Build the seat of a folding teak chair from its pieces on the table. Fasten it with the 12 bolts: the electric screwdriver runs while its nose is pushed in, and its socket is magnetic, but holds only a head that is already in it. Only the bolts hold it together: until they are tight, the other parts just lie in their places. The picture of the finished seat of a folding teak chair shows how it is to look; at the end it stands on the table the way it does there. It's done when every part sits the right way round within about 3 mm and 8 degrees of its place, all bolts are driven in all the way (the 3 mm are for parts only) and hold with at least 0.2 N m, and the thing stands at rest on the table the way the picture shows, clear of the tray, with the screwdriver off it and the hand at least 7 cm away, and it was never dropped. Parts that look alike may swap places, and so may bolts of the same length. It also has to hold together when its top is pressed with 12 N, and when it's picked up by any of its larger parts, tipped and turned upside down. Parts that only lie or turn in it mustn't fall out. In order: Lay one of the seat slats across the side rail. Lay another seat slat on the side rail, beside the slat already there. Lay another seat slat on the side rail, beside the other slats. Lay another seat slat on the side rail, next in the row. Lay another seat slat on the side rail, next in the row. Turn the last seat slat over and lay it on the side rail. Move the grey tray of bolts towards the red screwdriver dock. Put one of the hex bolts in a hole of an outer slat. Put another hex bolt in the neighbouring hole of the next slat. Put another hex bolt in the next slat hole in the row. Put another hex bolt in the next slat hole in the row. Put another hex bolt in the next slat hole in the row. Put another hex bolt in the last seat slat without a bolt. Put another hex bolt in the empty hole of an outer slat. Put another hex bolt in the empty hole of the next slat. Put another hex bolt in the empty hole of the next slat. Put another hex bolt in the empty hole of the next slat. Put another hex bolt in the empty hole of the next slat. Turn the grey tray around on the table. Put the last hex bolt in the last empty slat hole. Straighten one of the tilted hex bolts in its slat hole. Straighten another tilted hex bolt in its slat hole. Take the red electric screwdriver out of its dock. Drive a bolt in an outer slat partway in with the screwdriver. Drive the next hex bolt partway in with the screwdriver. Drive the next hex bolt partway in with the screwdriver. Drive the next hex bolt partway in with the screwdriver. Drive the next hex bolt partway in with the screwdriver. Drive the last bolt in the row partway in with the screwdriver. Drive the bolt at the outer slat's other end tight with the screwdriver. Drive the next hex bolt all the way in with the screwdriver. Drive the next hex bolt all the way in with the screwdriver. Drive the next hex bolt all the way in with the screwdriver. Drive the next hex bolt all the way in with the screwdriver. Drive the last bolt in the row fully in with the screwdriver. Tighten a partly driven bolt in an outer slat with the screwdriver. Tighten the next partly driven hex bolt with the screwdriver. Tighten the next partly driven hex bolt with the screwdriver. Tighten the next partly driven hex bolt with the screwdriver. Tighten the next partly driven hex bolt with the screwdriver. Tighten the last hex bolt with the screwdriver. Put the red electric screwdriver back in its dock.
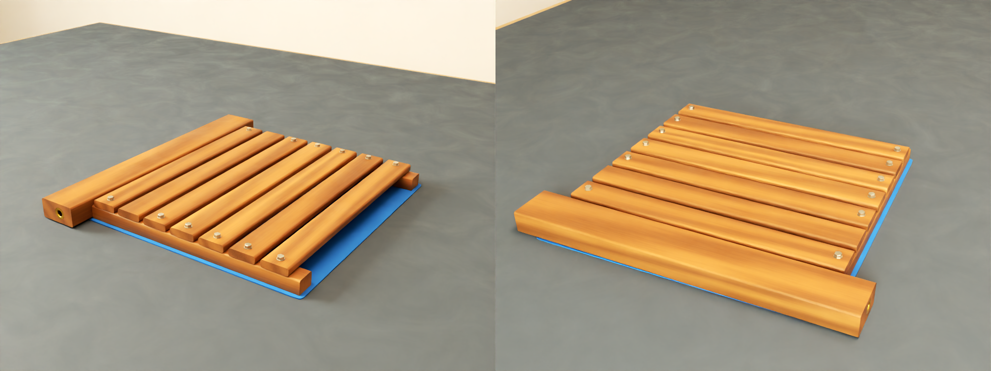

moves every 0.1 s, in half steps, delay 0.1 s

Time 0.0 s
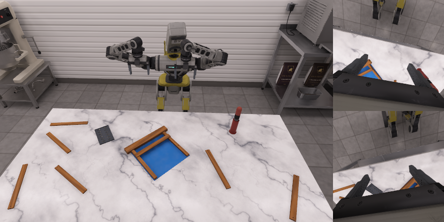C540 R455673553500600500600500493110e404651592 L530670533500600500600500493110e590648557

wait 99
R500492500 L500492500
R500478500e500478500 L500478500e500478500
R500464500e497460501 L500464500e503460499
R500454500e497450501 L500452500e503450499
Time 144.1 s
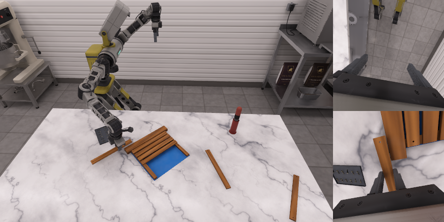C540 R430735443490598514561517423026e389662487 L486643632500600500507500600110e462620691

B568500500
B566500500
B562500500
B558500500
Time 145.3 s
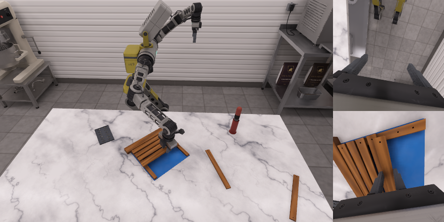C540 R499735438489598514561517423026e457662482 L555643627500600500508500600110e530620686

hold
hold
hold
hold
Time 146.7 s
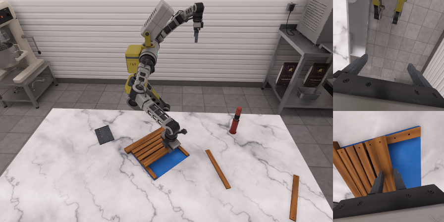C540 R501735438489598514561517423026e460662482 L557643627500600500507500600110e533620686

R502516501
R502512501498498499500
R500508500
R498506499
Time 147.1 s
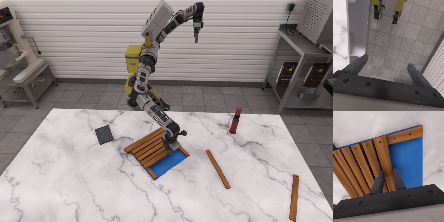C540 R501738439490599513561517423026e461662482 L557643627500600500507500600110e533620686

hold
R502500501500500500515
R502500501500500500506
R500500500500500500496
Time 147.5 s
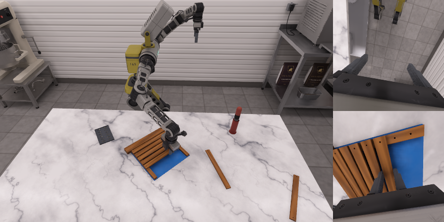C540 R501739438490599513562517423040e461662482 L557643627500600500507500600110e533620686

hold
R500500500500500500497
hold
hold
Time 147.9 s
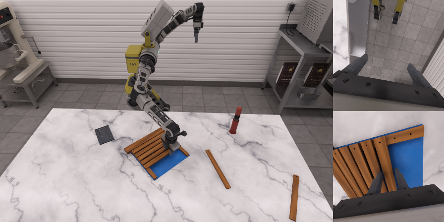C540 R501739438490599513562517423032e461662482 L557643627500600500507500600110e533620686

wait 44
R500494500
R499478502
R504466502500492500505
R519466497499474497500
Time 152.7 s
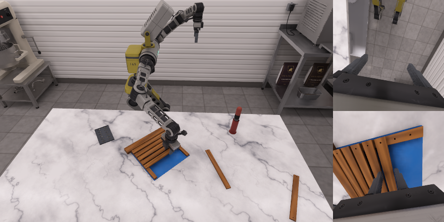C540 R501737439489599513562517423032e460662482 L557643627500600500507500600110e533620686

R532476492496458494507
R541492491496446494500
R545500491497440492506
R548504489497440492500
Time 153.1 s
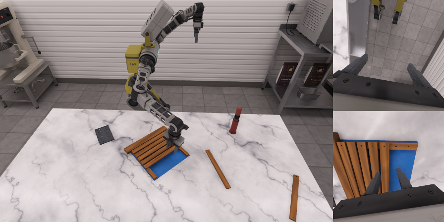C540 R507732437490599508582513444044e462662482 L557643627500600500507500600110e533620686

R548504489497440492500
R548504489498438490500
R544504488498440490500
R543502490499444491500
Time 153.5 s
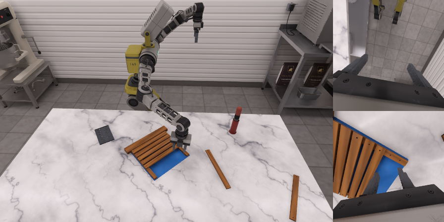C540 R518733435494600502599506487050e469664482 L557643627500600500507500600110e533620686

R538502492499452493500
R526502494500464496500
R515500495499478497500
R507500499
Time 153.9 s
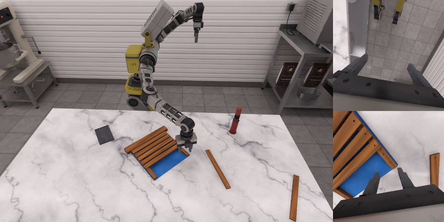C540 R526733433499600500597501523050e476665483 L557643627500600500507500600110e533620686

hold
hold
hold
R500500500 B502500500
B512500500
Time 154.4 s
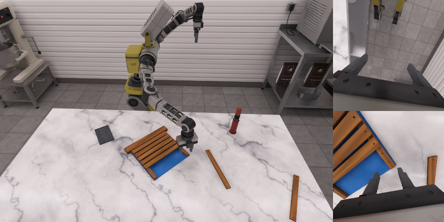C540 R527733433500600500596500527050e476666483 L557643627500600500507500600110e533620686

B527500500
B542500500
B551500501
R504500502 B555500501
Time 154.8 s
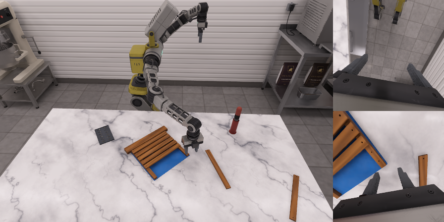C540 R537733432500600500596500527050e487666482 L567643626500600500507500600110e543620685

R502500501 B553500500
R498500499 B545500500
B532500500
R496498498501500498500 B517500500
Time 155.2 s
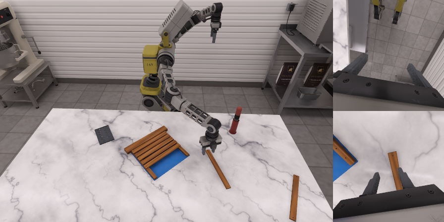C540 R561733431500600500596500527050e510666481 L591643624500600500507500600110e566620684

hold
hold
hold
hold
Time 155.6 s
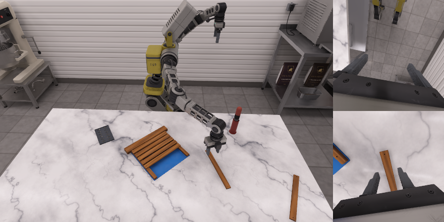C540 R565733430500600500596500527050e514666480 L595643624500600500507500600110e570620684

hold
hold
hold
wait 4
R500504500500500500495
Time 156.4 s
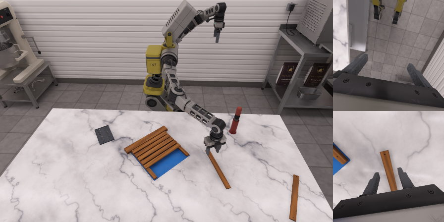C540 R565733430500600500596500527050e514666480 L595643624500600500507500600110e570620684

R498520499
R498536499500500500497
R497536501
R497530501500500500496
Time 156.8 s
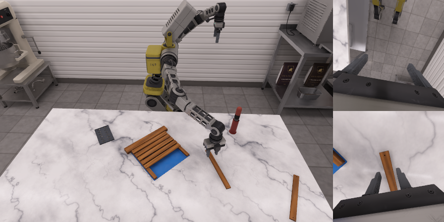C540 R565738430500600500596500527042e515667481 L595643624500600500507500600110e570620684

R500524500
R500520500
R500512500
hold
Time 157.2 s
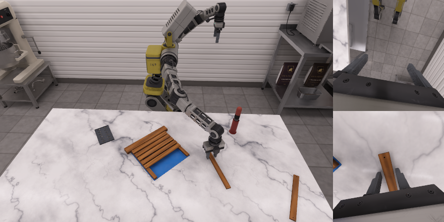C540 R564743430500600500596500527038e516669481 L595643624500600500507500600110e570620684

hold
R500500500500500500496
hold
R500500500500500500496
hold
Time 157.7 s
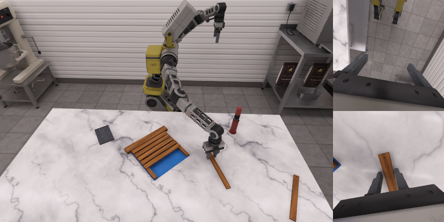C540 R564744430500600500596499527034e517669481 L595643624500600500507500600110e570620684

R500498500500500500496
hold
R500500500500500500496
hold
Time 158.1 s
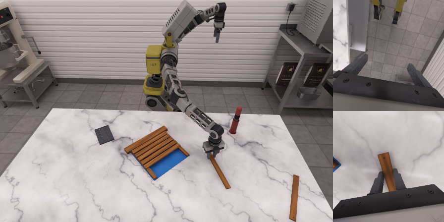C540 R564743430501600500596499527026e517669481 L595643624500600500507500600110e570620684

R500500500500500500496
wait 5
R500492500
R502476501
R495462502500506500500
R479452504499514502500
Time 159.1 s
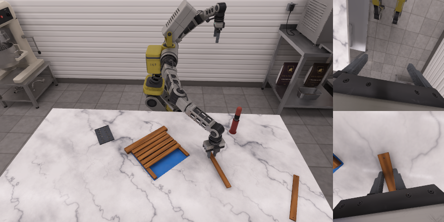C540 R565740430501600500596499526026e516668481 L595643624500600500507500600110e570620684

R456458506500528504500
R432476507501544507500
R416490509501554509500
R411494511501558509500
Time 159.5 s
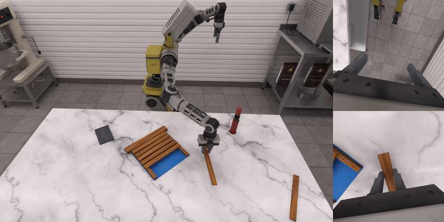C540 R553733432497600500600503500026e505663479 L595643624500600500507500600110e570620684

R413494511503560508500
R410496513505560509500
R410498513505558509500e442484510
R408496512503558508500
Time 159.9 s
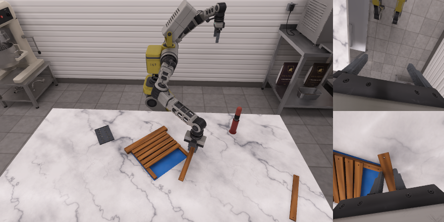C540 R533732434491599505589510456026e490658481 L595643624500600500507500600110e570620684

R415496512504554506500
R422498511506550507500
R445506507504536506500
R470518505501518503500
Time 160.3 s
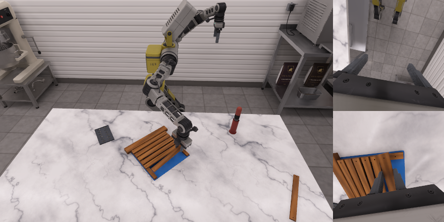C540 R515731437490599513565516426026e479655484 L595643624500600500507500600110e570620684

R490520504499506502500
hold
R500502500500500500500
R501500498
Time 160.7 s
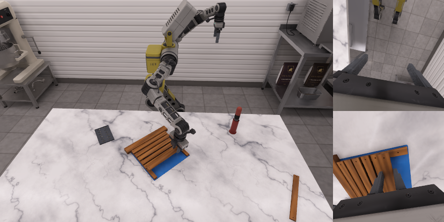C540 R513734438489599513561517422026e478654484 L595643624500600500507500600110e570620684

hold
hold
R500498500
R500504500
R500514500
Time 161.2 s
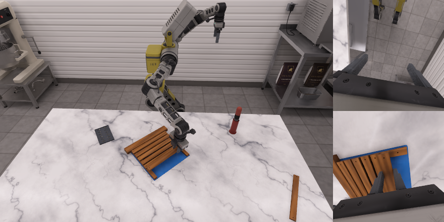C540 R513734438490599513561517423026e478654484 L595643624500600500507500600110e570620684

R503520499
R503516499
R502512501
R500510500
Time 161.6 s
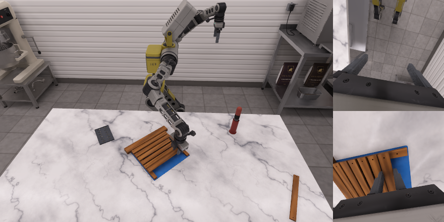C540 R513738438490599513561517422026e479655484 L595643624500600500507500600110e570620684

R500506500
hold
R500500500500502500515
R500500500500502500506
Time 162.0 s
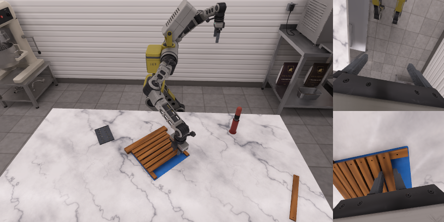C540 R513739438490599513561517422028e480655483 L595643624500600500507500600110e570620684

R500500500500500500496
hold
R498500499500500500496
hold
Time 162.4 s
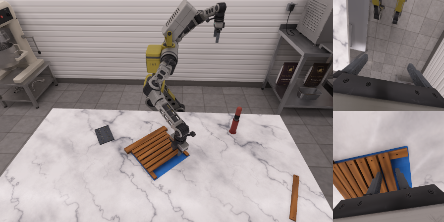C540 R513739438490599513560517422037e480655483 L595643624500600500507500600110e570620684

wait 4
R500500500500500500503
hold
R500500500500500500497
hold
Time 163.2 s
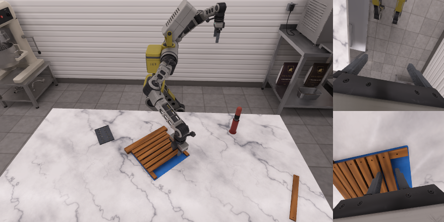C540 R513739438490599513560517422036e480655483 L595643624500600500507500600110e570620684

hold
hold
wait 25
R502494501500500500505
R502476501
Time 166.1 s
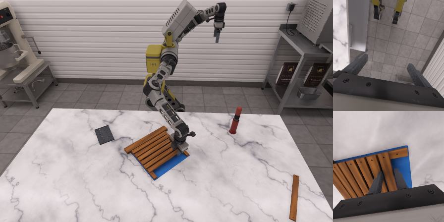C540 R513739438490599513560517422032e480655483 L595643624500600500507500600110e570620684

R501466498499510497500
R504470491500532494500e488502504
R505480483501550492500 Le499504497
R507494477500560489500e500506500
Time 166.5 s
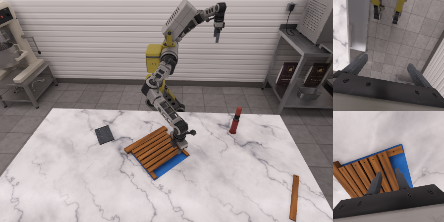C540 R514733436495599514547515413037e477655484 L595642624500600500507500600110e570619684

R506498474498564488500
R505500472498564488503
R505502472496564488500
R506502470494564489500
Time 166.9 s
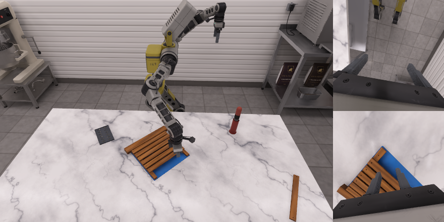C540 R515732430510599512502512401040e477656484 L595643624500600500507500600110e570620684

R504502469494566489505
R506502470493566491500e486502507
R504502469490564492505
R503498467490564492500
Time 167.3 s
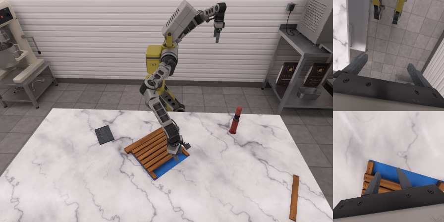C540 R516733424521598499455509411050e475656485 L595643624500600500507500600110e570620684

R500498468490564494500
R500502470489564495500
R498502469489566495500
R498500469488566497500e510482498
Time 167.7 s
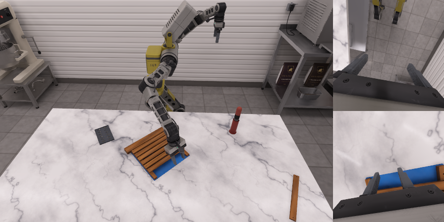C540 R516733417520596481418506443050e474653486 L595643624500600500507500600110e570621683

R498500469487566499500
R495500470487566501500
R495502470488566502500
R495500470488566504500
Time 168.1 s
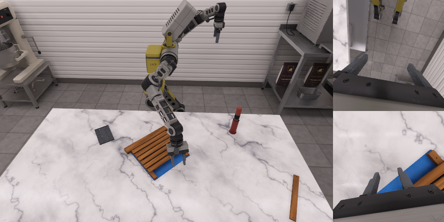C540 R515733410506593465401502489050e478649485 L595643624500600500507500600110e570620684

R493500471487564505500
R493500475490562504500
R494500478491554505500
R495500485492540503500
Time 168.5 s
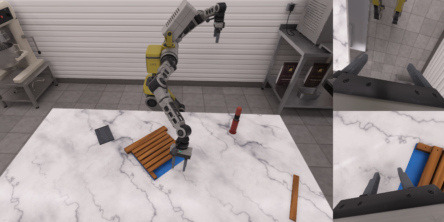C540 R514733404485590459407500536050e488650482 L595643624500600500507500600110e570620684

R497500492495526502500
R500498496
hold
hold
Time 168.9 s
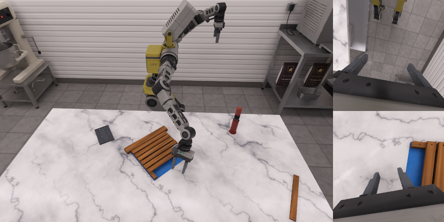C540 R513733402476588460414500550050e493654481 L595643624500600500507500600110e570620684

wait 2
B504500500
B511500500
B519500500
B526500500
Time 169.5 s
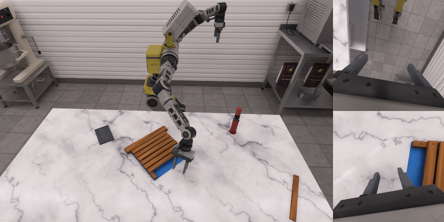C540 R515733402477588460413500550050e495654480 L596642624500600500507500600110e572620684

B532500500
B538500501
R502500501 B544500501
B550500500
